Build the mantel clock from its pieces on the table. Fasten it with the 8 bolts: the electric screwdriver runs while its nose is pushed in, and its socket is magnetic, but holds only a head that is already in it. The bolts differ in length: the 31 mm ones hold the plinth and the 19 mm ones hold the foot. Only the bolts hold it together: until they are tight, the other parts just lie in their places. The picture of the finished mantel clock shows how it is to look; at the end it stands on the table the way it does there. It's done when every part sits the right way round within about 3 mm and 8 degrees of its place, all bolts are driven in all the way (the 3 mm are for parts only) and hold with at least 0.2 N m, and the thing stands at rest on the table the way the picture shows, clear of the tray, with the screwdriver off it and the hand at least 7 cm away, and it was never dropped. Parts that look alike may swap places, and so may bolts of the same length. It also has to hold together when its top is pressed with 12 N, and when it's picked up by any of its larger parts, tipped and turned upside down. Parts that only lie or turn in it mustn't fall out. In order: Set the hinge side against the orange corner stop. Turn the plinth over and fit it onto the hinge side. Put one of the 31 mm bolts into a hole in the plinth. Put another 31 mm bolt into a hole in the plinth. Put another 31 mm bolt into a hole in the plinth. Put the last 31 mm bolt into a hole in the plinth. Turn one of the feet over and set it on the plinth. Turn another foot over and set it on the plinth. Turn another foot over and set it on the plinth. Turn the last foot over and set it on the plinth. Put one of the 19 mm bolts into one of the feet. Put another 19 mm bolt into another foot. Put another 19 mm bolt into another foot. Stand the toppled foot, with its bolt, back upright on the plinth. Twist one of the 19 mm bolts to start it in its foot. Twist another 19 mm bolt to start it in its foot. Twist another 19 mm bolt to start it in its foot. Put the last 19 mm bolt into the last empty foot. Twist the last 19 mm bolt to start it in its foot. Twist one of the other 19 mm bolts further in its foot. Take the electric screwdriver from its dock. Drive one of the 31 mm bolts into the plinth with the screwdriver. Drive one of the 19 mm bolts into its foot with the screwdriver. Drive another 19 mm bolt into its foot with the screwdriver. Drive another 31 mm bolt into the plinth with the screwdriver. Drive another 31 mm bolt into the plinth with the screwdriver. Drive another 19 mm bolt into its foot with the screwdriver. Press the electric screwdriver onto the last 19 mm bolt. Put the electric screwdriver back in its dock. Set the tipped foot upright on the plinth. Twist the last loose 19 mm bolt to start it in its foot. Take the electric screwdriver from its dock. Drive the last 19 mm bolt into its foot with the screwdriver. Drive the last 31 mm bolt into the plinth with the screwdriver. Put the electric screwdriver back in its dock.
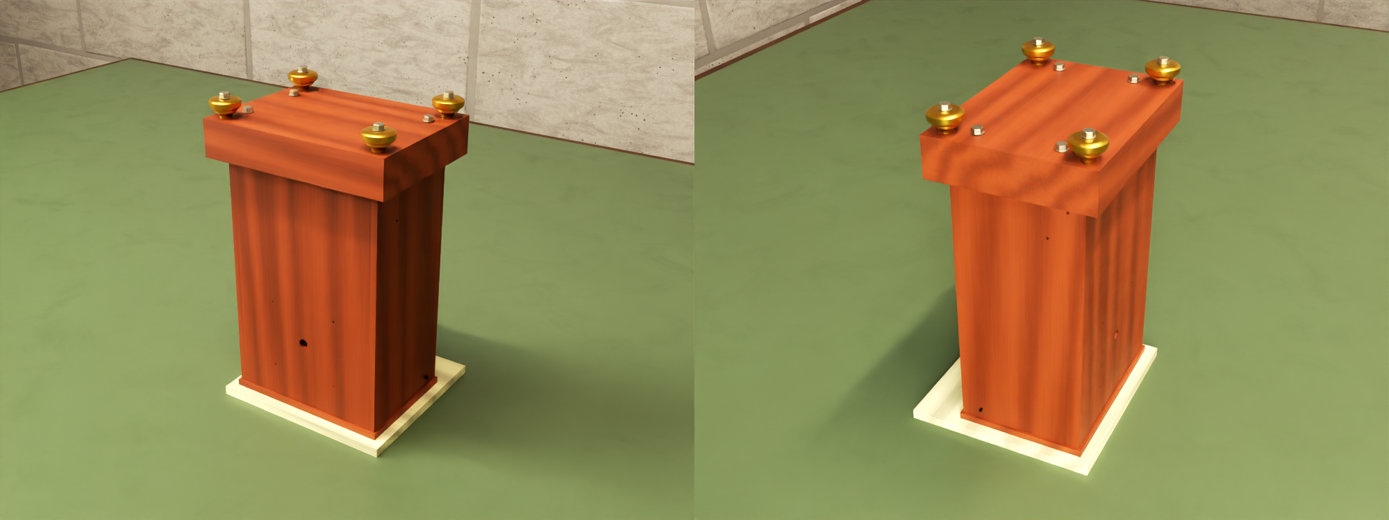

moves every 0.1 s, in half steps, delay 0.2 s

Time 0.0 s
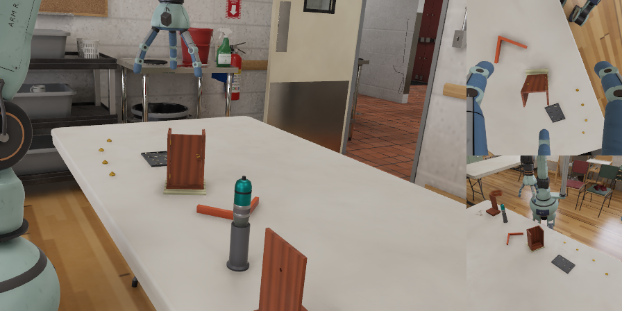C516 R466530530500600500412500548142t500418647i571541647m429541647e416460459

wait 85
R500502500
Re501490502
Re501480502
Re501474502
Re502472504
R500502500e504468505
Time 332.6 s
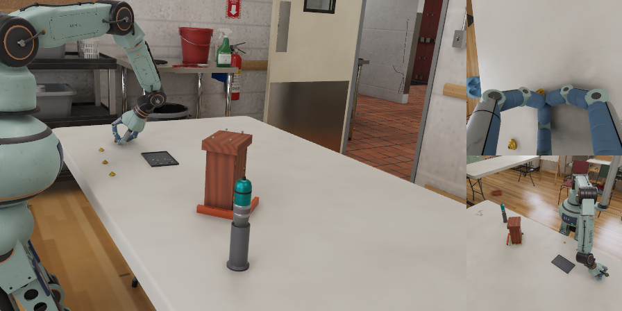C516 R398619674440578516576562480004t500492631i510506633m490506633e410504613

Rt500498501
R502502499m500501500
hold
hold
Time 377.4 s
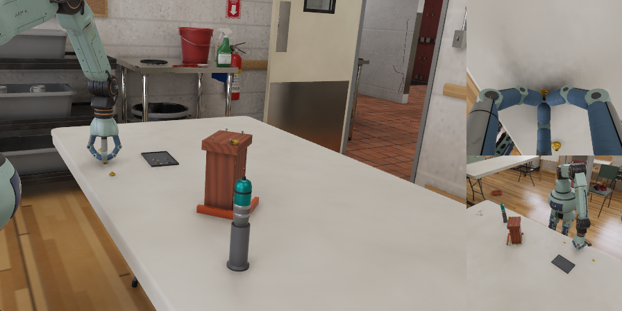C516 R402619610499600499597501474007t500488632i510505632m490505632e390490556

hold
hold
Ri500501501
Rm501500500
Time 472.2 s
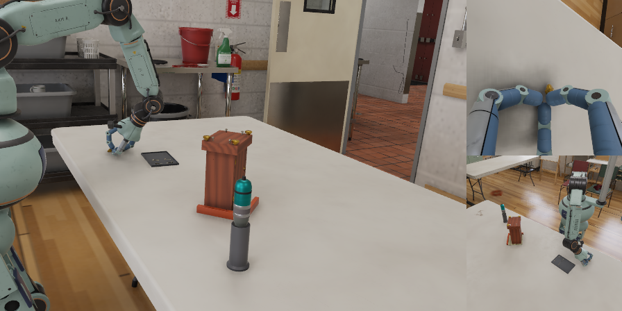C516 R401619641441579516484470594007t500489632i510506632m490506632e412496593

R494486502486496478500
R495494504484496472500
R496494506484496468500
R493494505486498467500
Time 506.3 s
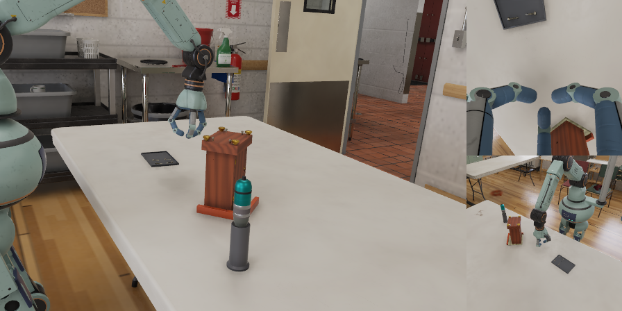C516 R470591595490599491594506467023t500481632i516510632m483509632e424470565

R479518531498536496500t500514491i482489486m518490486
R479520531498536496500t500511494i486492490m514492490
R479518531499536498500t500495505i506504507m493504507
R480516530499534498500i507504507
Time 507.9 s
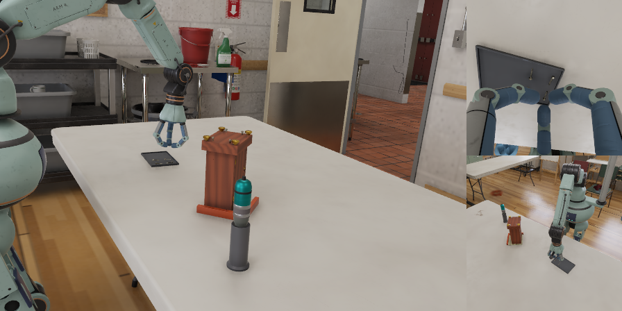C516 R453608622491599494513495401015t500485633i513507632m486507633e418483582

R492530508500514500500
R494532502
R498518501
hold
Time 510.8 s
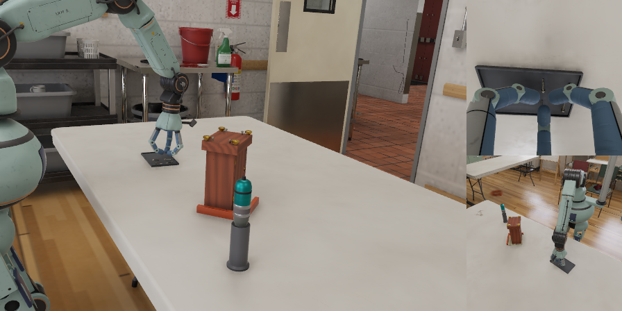C516 R450615626491599495498495400015t500485633i513507632m486507633e418488585

R496528500
R498524501
R500516500
R500508500
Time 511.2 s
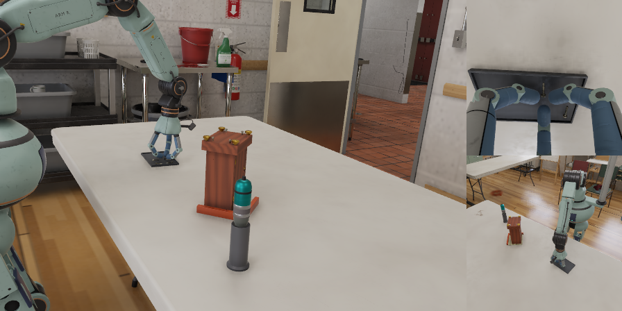C516 R450619626492600495497495400015t500485633i513507632m486507633e418491586

hold
R500502500
hold
Rt500499501i501500501
hold
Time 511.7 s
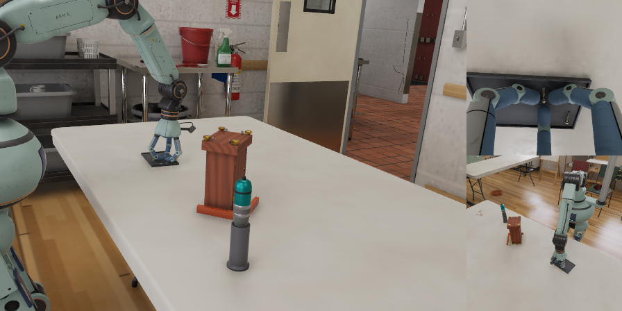C516 R450621626492600495497495400015t500485632i513508632m486507633e418492586

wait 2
Rt500501501i499499501m502499500
Rt500504501i496498501m505498500
hold
R499500498t500504500i496498500m505497500
Rt500504500i496497500m505497500
R500502500t500505500i496497500m505497500
Rt500502500i498499500m501500499
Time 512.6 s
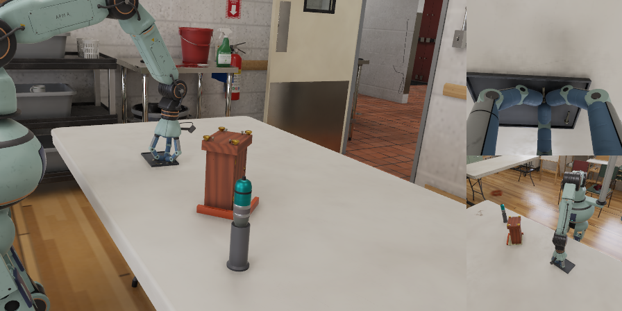C516 R450621626492600495497495400005t500489632i509505633m491505633e418491586

Rt500501499i498499498m503498497
R500502500t500502497i495497495m506496494
Ri496498497m505496496
hold
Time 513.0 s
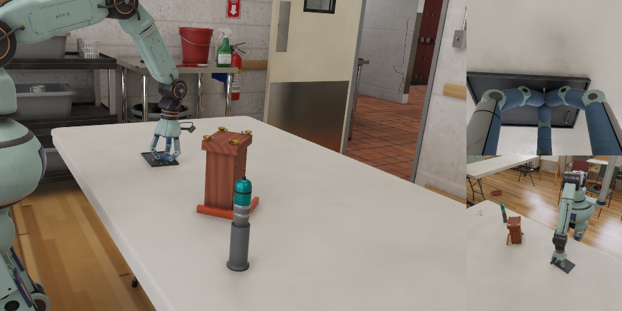C516 R450621626492600495497495400001t500491633i507504632m492505633e418492586

Ri496498497
Rt500503498i495498497m506497496
Rt500504497i495497496m507497495
hold
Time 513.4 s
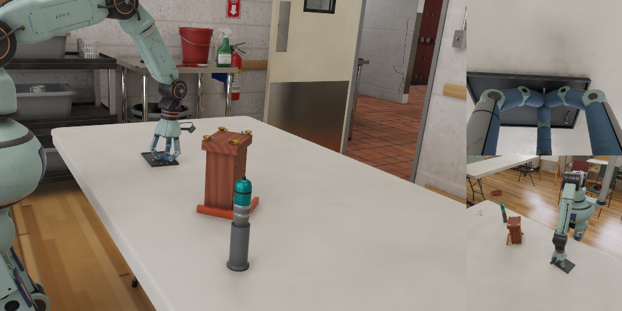C516 R450621626492600495497495400001t500491632i507504632m493504632e418492586

R500496500501496497500
R500486500503492497500
R498484501506486493500
R498492501507480491500i494498496
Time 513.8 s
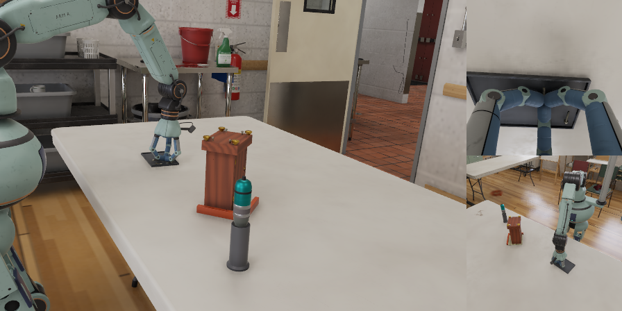C516 R450620626493600496499496400000t500491632i507504632m493504632e418490586

R500498500509476490500
R500500500509474490500
R499500498509474490500
R499500498509476490500
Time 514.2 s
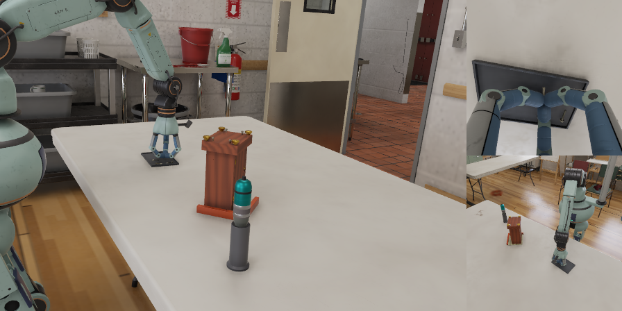C516 R450618626500600501515501401000t500491632i507504632m493504632e416485585

R500506500506482493500
R500512500503490497500m506496496
R500512500501496497500t500502499i497498498m503498498
Rt500501500i499500500m501500500
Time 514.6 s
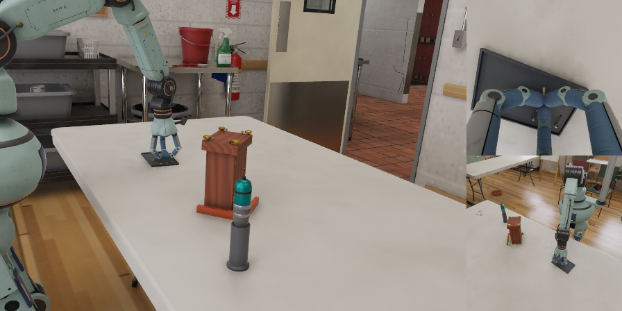C516 R450619626506600507531505405000t500491632i507504632m493504632e416484585

Rt500498500i502501500m498501500
Rt500497500
hold
R500498500t500499500i502501500m498501500
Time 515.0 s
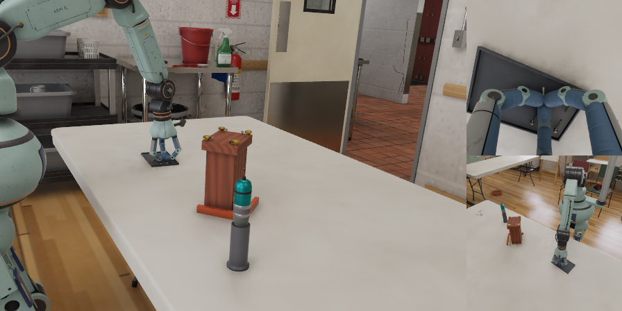C516 R450620626507600507532505405002t500490632i508505632m492505633e416485585

hold
hold
hold
hold
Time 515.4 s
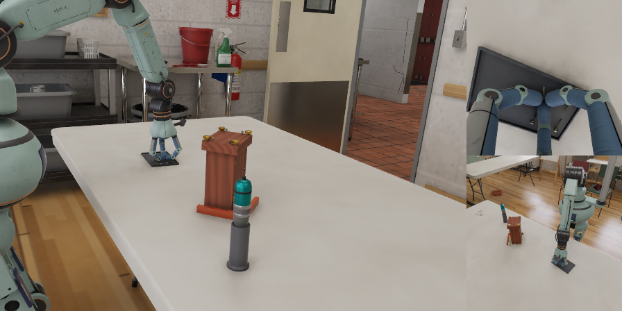C516 R450620626507600507532505405007t500489632i510506632m490506632e416484585

R500502500
Ri501500500
R500502500t500499501i501500501
hold
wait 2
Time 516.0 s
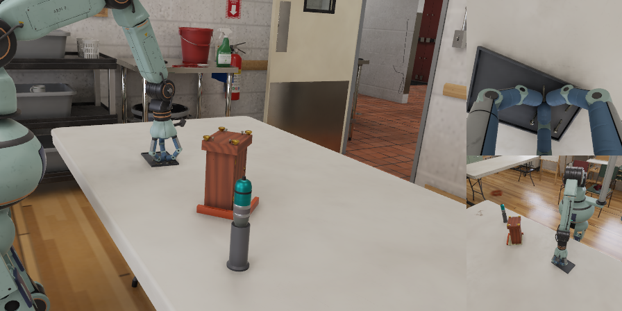C516 R450620626507600507532505405008t500488633i511506633m490506632e416485585

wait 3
R500502500
hold
R501502502
R501504502m499501501
hold
hold
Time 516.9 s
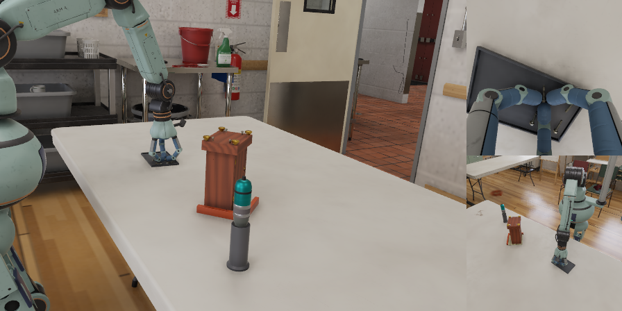C516 R450621626507600507532505405008t500488633i511506633m491505632e416485585

hold
Rm498501502
Ri499500500
hold
Rt500503500i497499500m500500502
Rt500505500i495498500m503498501
R499502498t500505500i496497500
R500502500t500505500i496497500m504498501
R500502500t500501498i498499497m501499498
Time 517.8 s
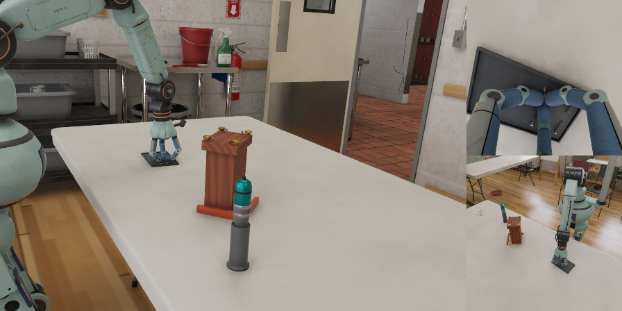C516 R450620626507600507532505405002t500491633i508505633m492505632e416485585

Rt500503497i495498495m504498496
R500502500t500502497
Ri496498497
hold
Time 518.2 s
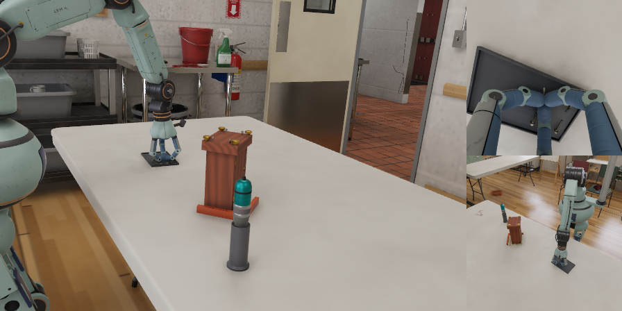C516 R450621626507600507532505405001t500492632i507504632m492505632e416485585

Ri495498497
Rt500503498m505497497
Ri494497496m506497496
hold
hold
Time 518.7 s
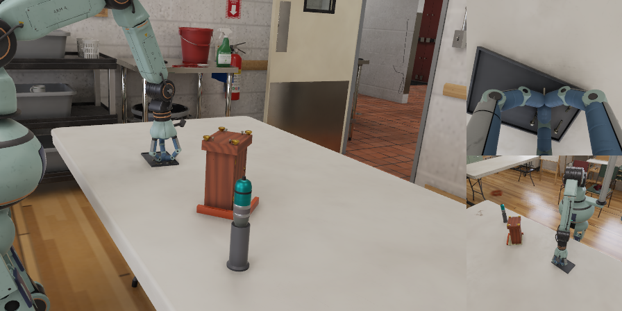C516 R450621626507600507532505405000t500492632i507504632m493504632e416485585

hold
R500500500
R498496501
R498490501
R500486500
R500484500t500504497
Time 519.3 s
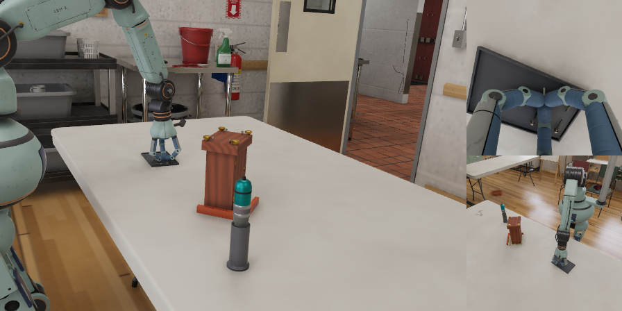C516 R450620626507600507532505405000t500492632i507504632m493504632e416484585

R500480500
R500484500
Rm505496496
hold
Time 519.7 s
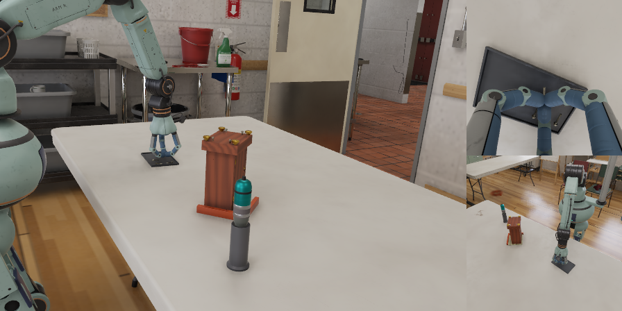C516 R450616626507600507532505405000t500492632i507504632m493504632e415481584

hold
hold
hold
hold
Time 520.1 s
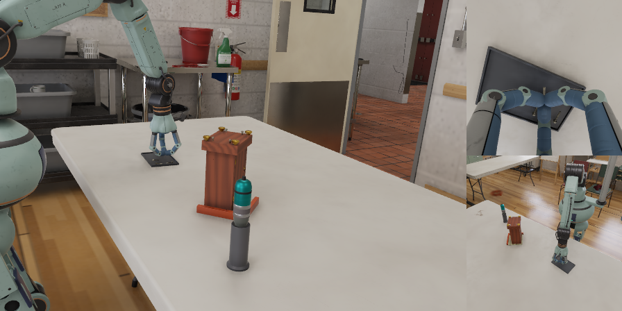C516 R450616626507600507532505405000t500492632i507504632m493504632e415481584

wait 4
Ri493498495
hold
Ri493498496
hold
hold
Rm506497495
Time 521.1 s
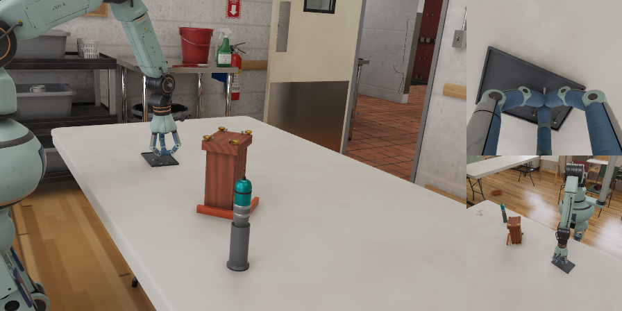C516 R450616626507600507532505405000t500492632i507504632m492504632e415481584

hold
hold
hold
Rm506497496
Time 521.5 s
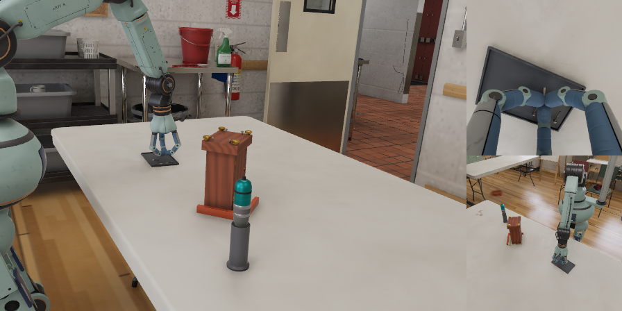C516 R450616626507600507532505405000t500492632i507504632m493504631e415481584

hold
Ri494497495
hold
hold
hold
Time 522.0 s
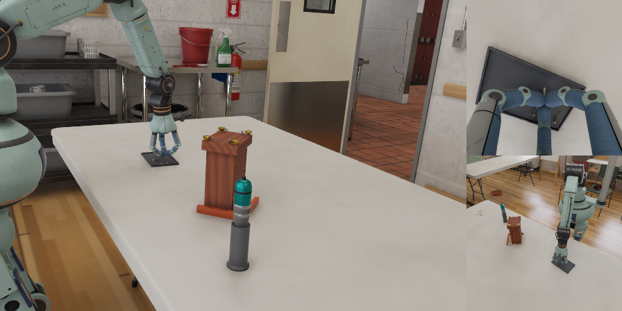C516 R450616626507600507532505405000t500492632i507504632m493504631e415481584

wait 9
R505490496498496501500
R512478486495492498500
R519470474489486496500
R524468466483480496500
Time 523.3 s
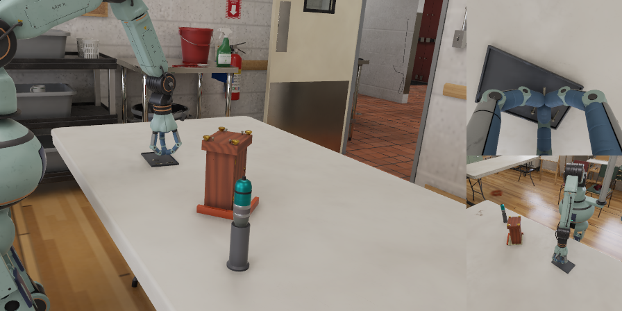C516 R451613625507600505534503406000t500492632i507504632m493504631e415479583

R528466460479476496500
R530464454476474495500
R530468452475474493500
R532468453473474494500
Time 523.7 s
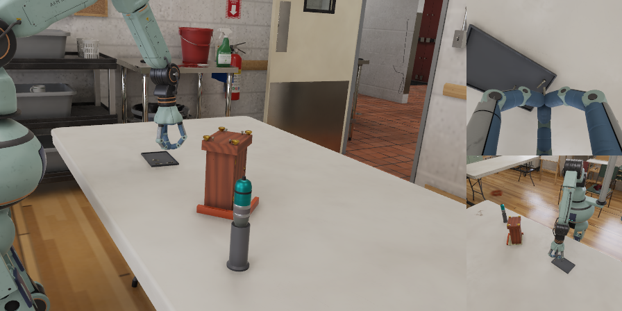C516 R457606615510599493550488414000t500492632i507504632m493504631e415475580

R529470455473474494500
R527472456473474492500
R525472457471476493500
R526472458471478493500
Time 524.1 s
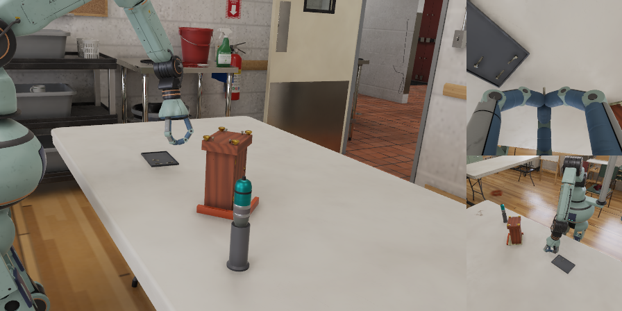C516 R464599604518595476565470430000t500492632i507504632m493504631e415472578

R528470460471478493500
R526468460471478493500
R525468461469480494500
R526470460469480494500
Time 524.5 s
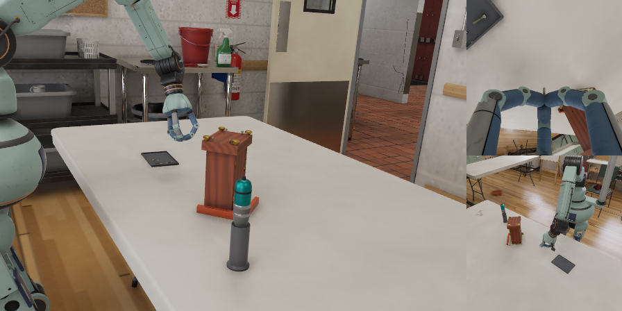C516 R470592595528588460574454450000t500492632i507504632m493504631e414471578

R526472460469480494500
R525474461469482494500
R525474461467484495500
R526474460466484493500
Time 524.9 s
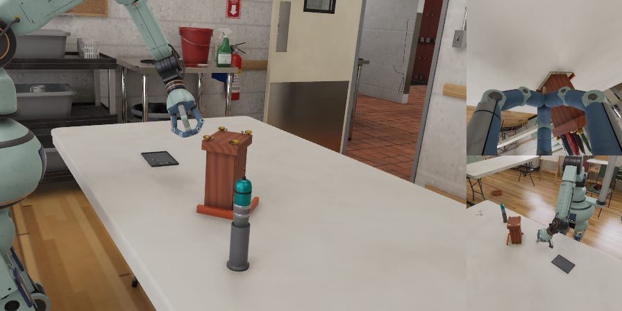C516 R476585585538575446578442474000t500492632i507504632m493504631e414471578

R526474460466484493500
R526474460467484495500
R528474460467484495500
R528474460465486494500
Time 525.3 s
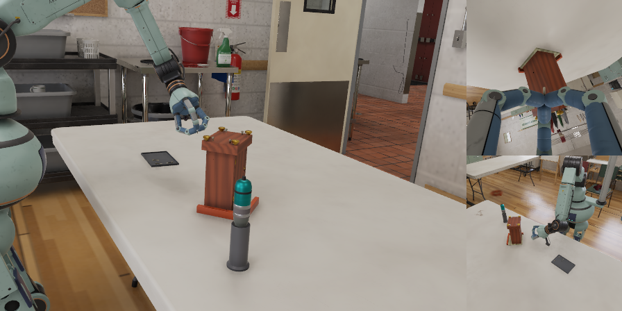C516 R482579576548559435577436499000t500492632i507504632m493504631e416473578

R527472458465488494500
R527472458465488495500
R527472458465488495500i494496495
R527474458465488494500
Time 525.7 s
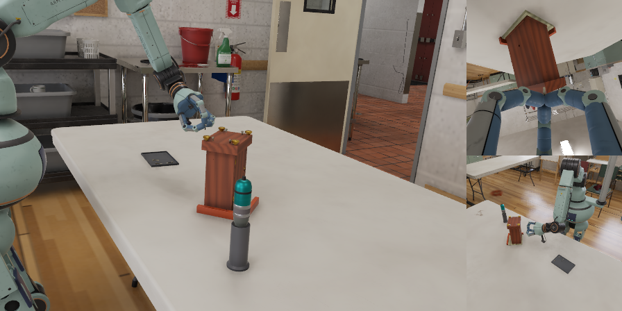C516 R489572566557539428573436524000t500492632i507504632m493504631e418476577

R527474458466488493500
R529472455466490493500
R525474457469492494500
R523478462472492495500
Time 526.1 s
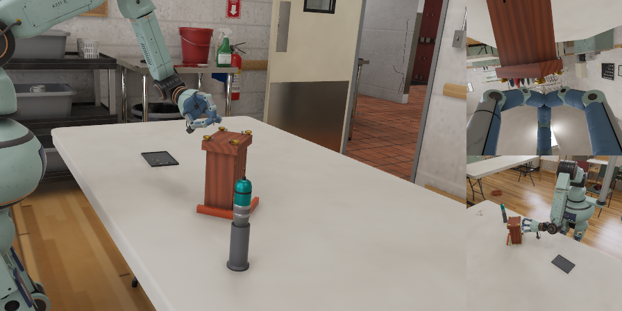C516 R495565556564517425568442545000t500492632i507504632m493504631e423479575

R519486472477494497500
R513498479484496498500
R506504489492498497500
hold
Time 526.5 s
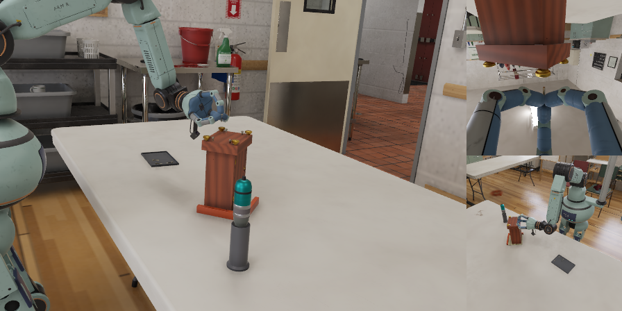C516 R499562550568503427564450558000t500492632i507504632m493504631e427482572

R500502500
hold
Rm505498497
hold
hold
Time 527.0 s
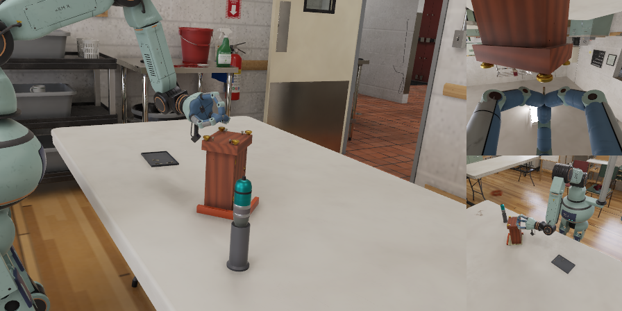C516 R500562549568501427564450559000t500492632i507504632m493504631e427483572

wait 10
Ri495497496
Rt500503498i496497497m503498498
R499502503t500502498i497498497
Rm502499499
Rt500501499i498498498
Ri498499498m501499499
hold
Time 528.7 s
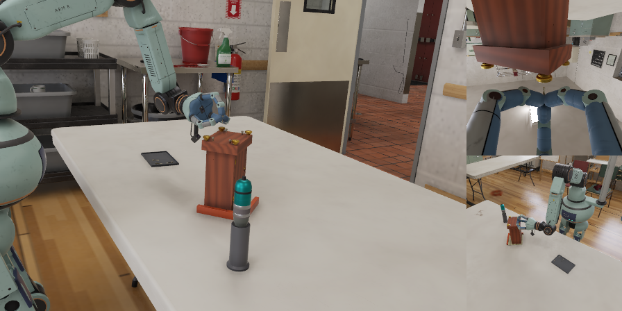C516 R500562550568501427564450559001t500492632i507504632m493504631e427483572

hold
Ri498499499
Rm501500500
hold
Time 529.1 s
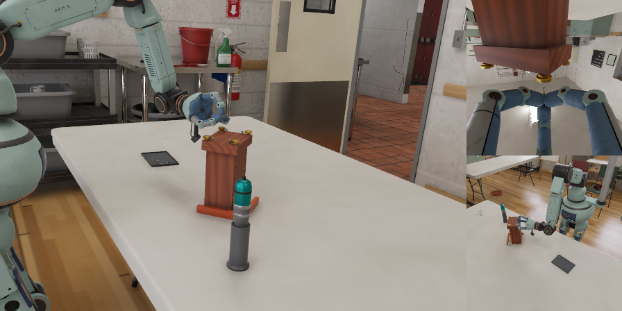C516 R500562550568501427564450559001t500492632i507504632m493504631e427483572

hold
hold
hold
hold
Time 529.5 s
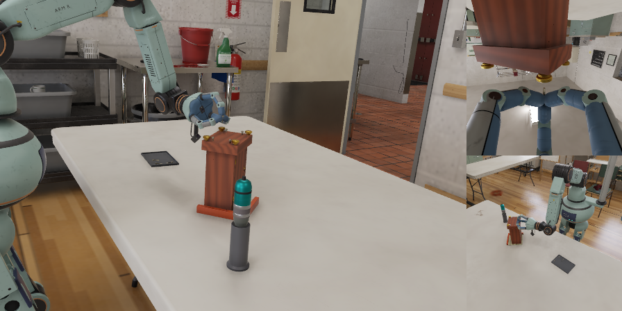C516 R500562550568501427564450559001t500492632i507504632m493504632e427483572

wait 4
Rm501499499
hold
hold
Rt500501500
hold
hold
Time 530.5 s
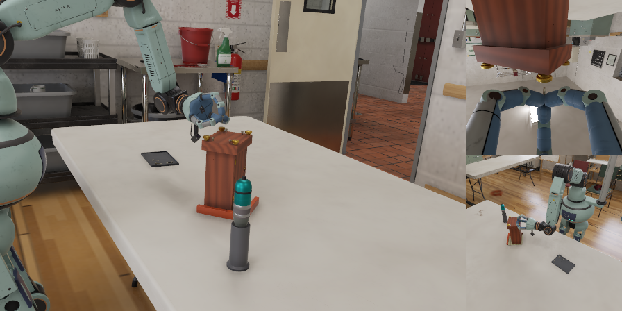C516 R500562550568501427564450559001t500492632i507504632m493504631e427483572

hold
R499504498
R501508497503500497500
R501508497
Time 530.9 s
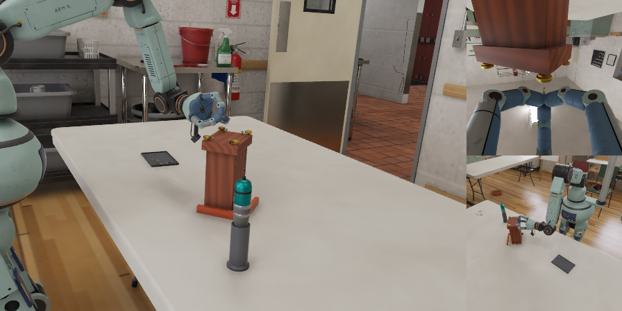C516 R500562550568501427564450559001t500492633i507504632m493504631e427483572

R500508500
R500506500
R500504500
hold
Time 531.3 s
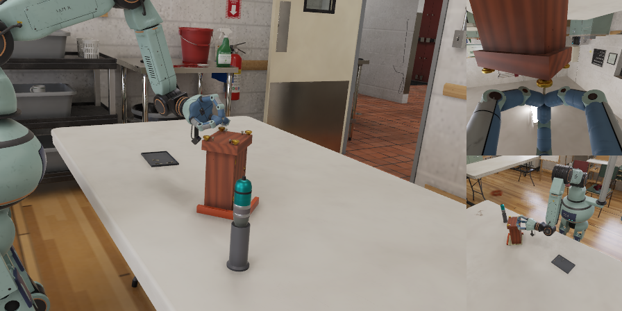C516 R500564549568501427563448558001t500492633i507504632m493504631e428485572

R500502500
R500502500
R500502500
Rt500501499
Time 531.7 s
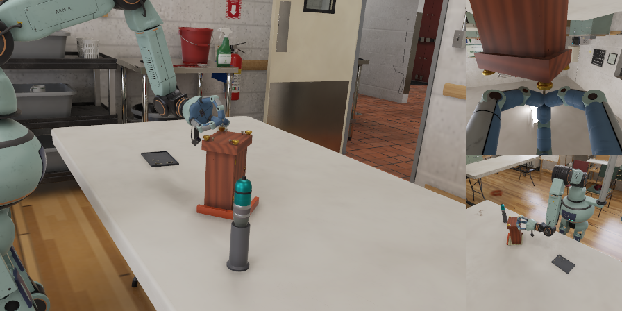C516 R500565549568501427563448558001t500492633i507504632m493504631e428485573

hold
R500502500
hold
hold
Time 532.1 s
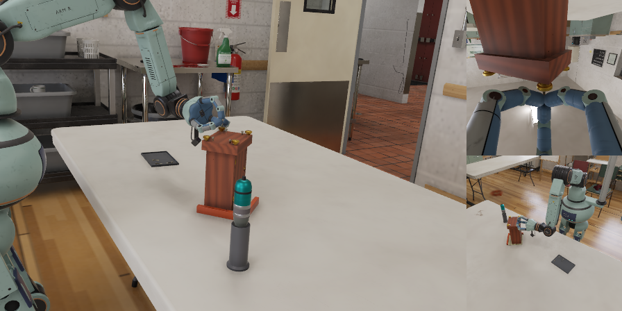C516 R500565549568501427563448558001t500492632i507504632m493504631e428486573

hold
hold
hold
hold
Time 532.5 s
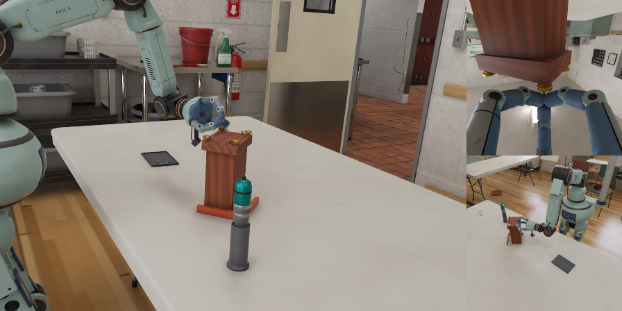C516 R500565549568501427563448558001t500492632i507504632m492504631e428486573

hold
hold
Ri499499499m501500500
R500498500
R500494500
